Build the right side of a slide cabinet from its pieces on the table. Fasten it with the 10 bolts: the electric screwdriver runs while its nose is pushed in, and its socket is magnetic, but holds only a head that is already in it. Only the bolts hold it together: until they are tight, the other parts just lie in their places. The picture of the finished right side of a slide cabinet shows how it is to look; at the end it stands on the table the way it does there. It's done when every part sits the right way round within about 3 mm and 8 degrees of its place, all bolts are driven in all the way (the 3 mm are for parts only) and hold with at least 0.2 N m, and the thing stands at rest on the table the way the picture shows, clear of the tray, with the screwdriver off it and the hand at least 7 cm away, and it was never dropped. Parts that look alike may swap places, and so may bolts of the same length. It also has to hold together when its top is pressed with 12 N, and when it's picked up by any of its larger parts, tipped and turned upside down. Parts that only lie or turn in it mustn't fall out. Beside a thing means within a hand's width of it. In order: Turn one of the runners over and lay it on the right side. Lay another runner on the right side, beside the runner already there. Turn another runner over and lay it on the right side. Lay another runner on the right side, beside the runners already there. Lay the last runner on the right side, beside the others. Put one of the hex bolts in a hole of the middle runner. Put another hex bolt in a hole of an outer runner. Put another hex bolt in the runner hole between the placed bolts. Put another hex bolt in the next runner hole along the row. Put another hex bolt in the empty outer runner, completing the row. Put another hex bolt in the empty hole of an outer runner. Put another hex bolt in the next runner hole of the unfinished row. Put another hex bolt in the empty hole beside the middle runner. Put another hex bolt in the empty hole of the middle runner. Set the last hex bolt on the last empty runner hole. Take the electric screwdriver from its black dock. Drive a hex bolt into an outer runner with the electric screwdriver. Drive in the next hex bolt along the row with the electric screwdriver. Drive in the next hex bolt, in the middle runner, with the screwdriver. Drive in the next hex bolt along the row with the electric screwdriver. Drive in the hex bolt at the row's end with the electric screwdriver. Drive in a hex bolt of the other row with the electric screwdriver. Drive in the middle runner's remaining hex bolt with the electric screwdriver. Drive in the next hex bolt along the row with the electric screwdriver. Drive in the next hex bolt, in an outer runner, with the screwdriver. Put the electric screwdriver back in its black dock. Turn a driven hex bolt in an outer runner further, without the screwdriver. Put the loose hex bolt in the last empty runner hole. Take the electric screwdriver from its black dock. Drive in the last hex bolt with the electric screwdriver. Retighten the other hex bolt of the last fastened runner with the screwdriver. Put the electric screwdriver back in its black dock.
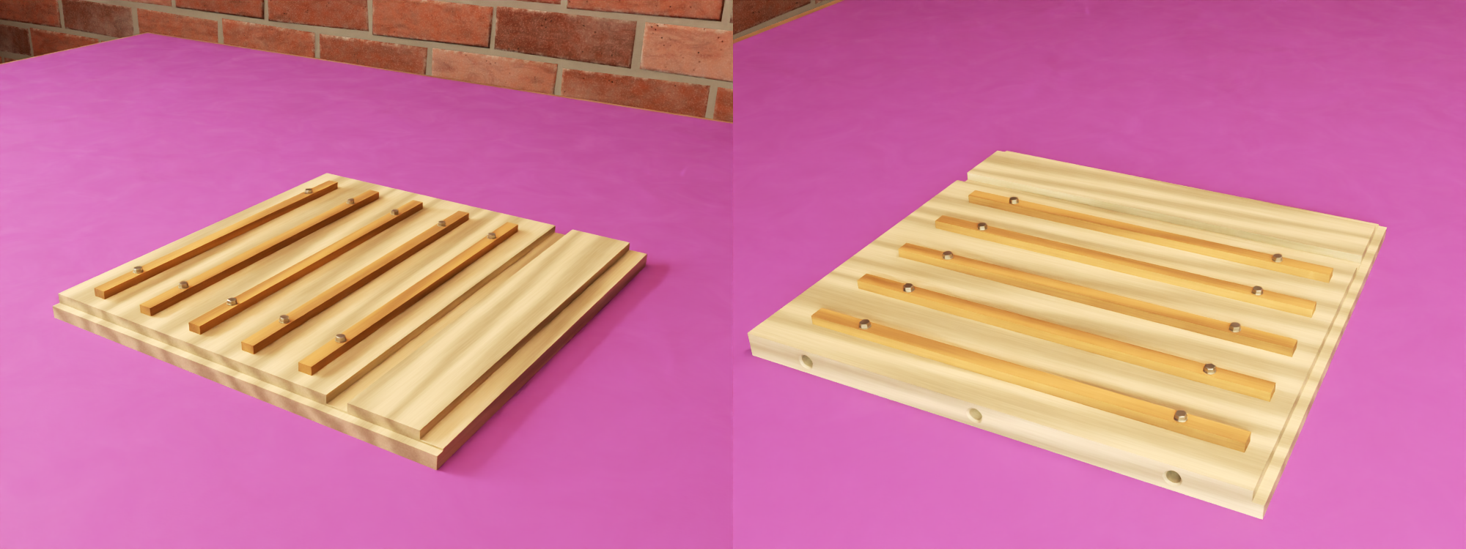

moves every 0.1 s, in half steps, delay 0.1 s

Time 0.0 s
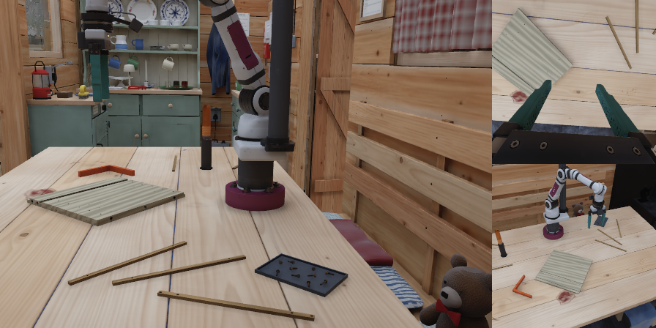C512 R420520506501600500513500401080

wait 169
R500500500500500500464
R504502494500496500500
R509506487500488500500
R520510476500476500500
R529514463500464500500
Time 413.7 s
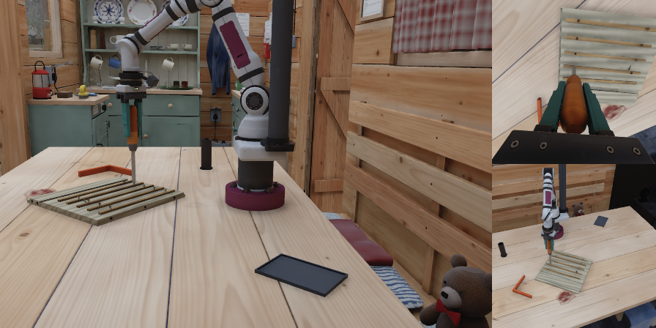C512 R418552581501600500445500417030

R500504500
R500506500
R502504499
R500506500
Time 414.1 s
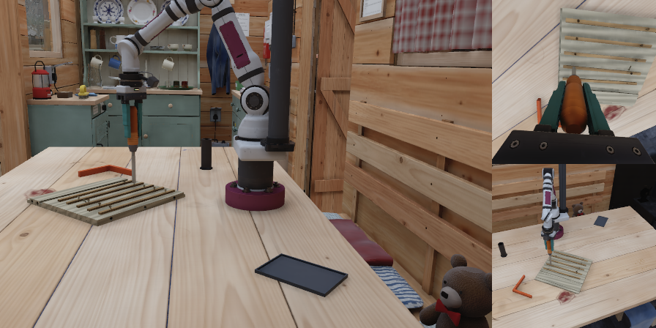C512 R418553581501600499445500417030

hold
R499504498
R499502498
R500498500
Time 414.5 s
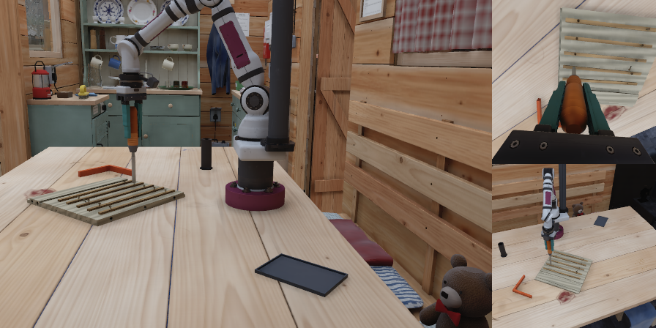C512 R418553581501600500445500417030

R500496500
R500496500
hold
hold
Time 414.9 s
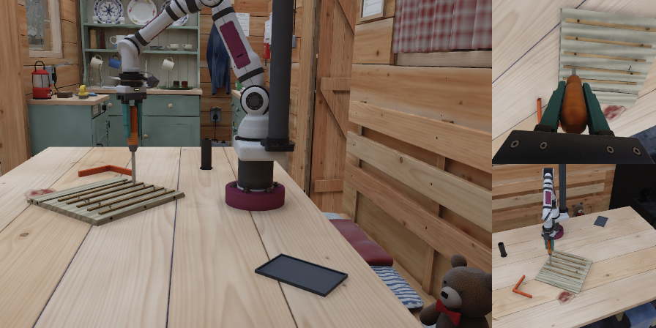C512 R418553581501600500445500417030

hold
hold
hold
hold
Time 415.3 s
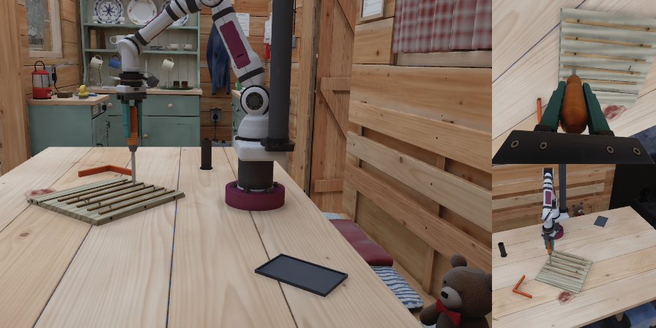C512 R418553581501600500445500417030

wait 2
R500500500
R500502500
R500504500
R500504500
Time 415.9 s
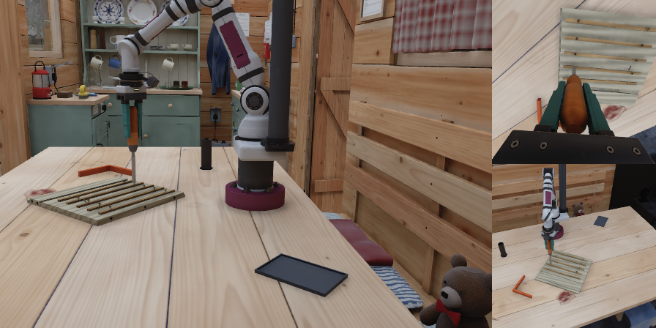C512 R418553581501600500445500417030

R500506500
R500506500
R500506500
R500506500
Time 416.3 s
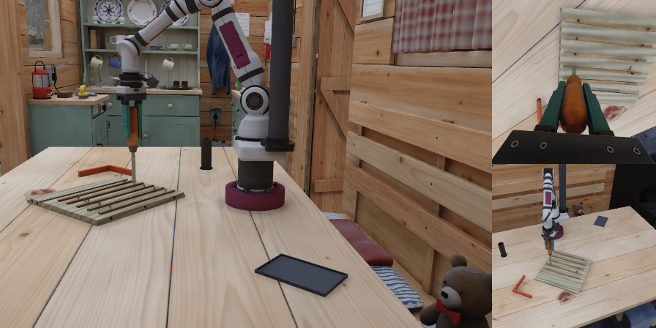C512 R418553581501600500445500417030

R500506500
R500506500
hold
R500506500
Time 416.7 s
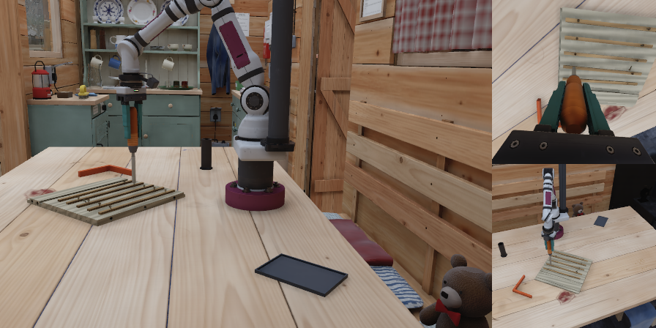C512 R418553581501600500445500417030

hold
hold
R500506500
hold
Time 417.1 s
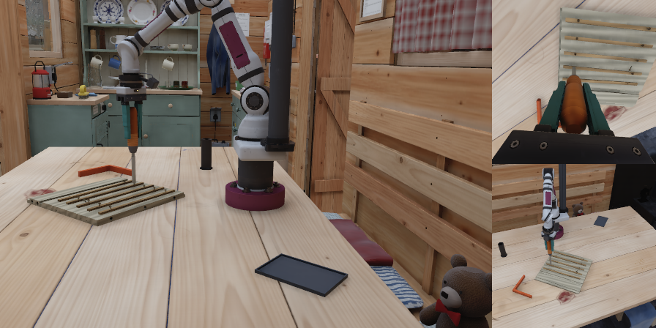C512 R418554581501600500445500417030

hold
R500506500
hold
hold
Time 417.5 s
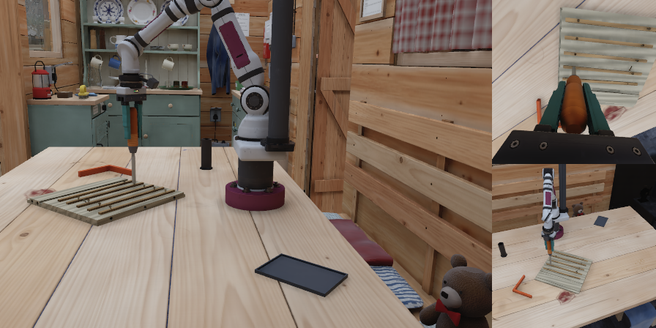C512 R418554581501600500445500417030

hold
R500506500
hold
hold
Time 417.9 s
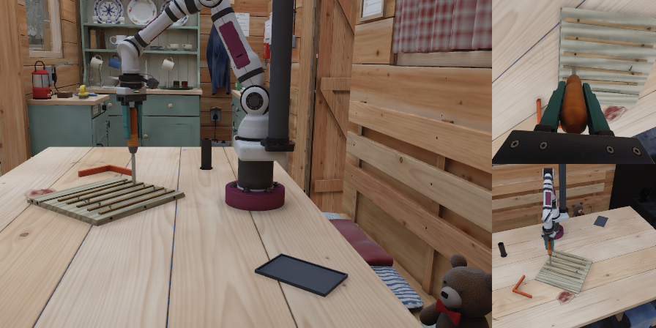C512 R418554581501600500445500417030

hold
hold
hold
R500506500
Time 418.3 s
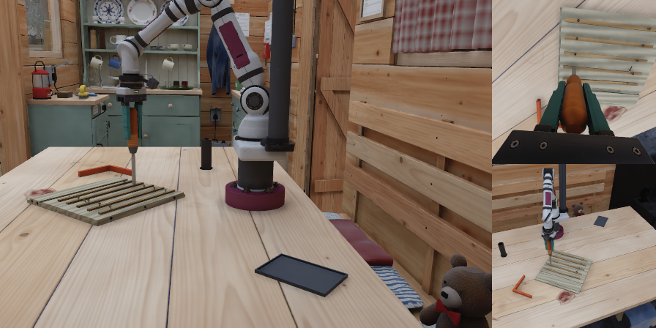C512 R418554581501600500445500417030

hold
hold
hold
hold
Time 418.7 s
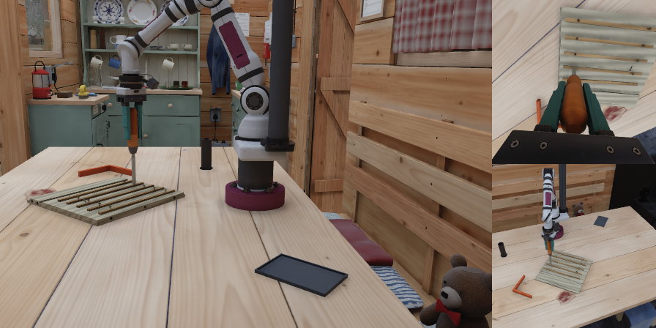C512 R418554581501600500445500417030

hold
R502506499
hold
hold
